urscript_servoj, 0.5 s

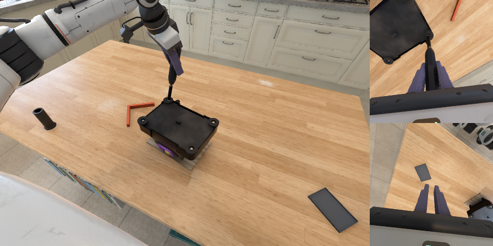R joints 68 69 -46 126 88 -101 33, 405 -288 289, 24 9 -97, -35 94 0, 16. L joints 87 46 -74 76 79 -81 -4, 642 298 273, 37 -10 -92, 52 84 12, 28. Torso joints 388. Base. Head 25 47. Camera 142 34 597, 62 29 -73, 42 -91 0
servoj([1.1804, 1.2014, -0.8016, 2.1954, 1.5438, -1.7600, 0.5674]) # right
rq_move(224) # right
servoj([1.5150, 0.7964, -1.2831, 1.3212, 1.3773, -1.4140, -0.0732]) # left
rq_move(199) # left
set_torso([0.388])
set_base([0.000, 0.000, 0.0000])
set_head([0.4347, 0.8205])

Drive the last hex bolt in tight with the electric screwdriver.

servoj([1.1810, 1.2002, -0.8019, 2.1944, 1.5434, -1.7610, 0.5676]) # right
servoj([1.5098, 0.8003, -1.2810, 1.3225, 1.3810, -1.4062, -0.0746]) # left
rq_move(219) # left
set_base([0.000, 0.000, 0.0001])
